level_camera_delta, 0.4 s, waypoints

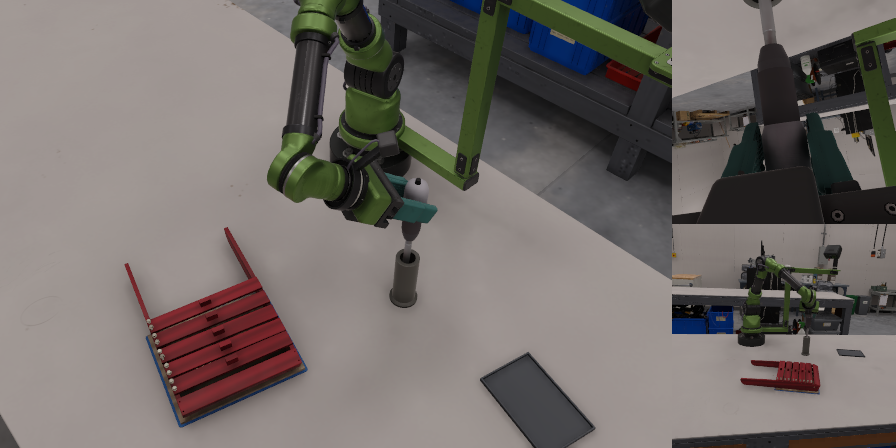R 117 680 682, 78 54 31, -37 0 93, 40. Camera 910, 0 73 68, 100 0 0

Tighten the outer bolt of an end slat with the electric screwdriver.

R492442501498499501461
